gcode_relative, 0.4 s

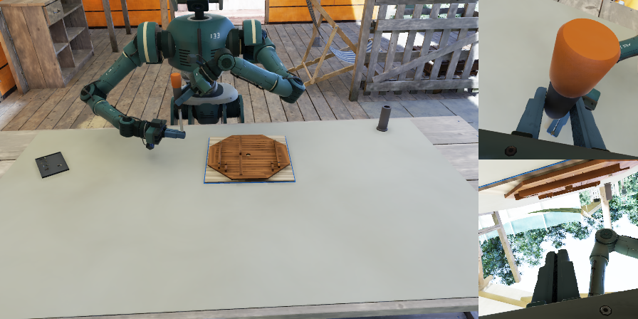R 412 -74 116, 17 98 -10, -98 17 0, 2. L 431 -68 267, 13 -78 -61, -99 -17 1, 29. Base. Camera 1610 95 793, -83 3 -55, 5 100 -1

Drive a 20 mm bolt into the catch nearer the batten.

T1 G91 G1 X13.5 Y-3.9 Z4.7 A0.0 B0.0 C0.0 S2.9
T2 G91 G1 X0.0 Y0.0 Z0.0 A0.0 B0.0 C0.0 S0.1
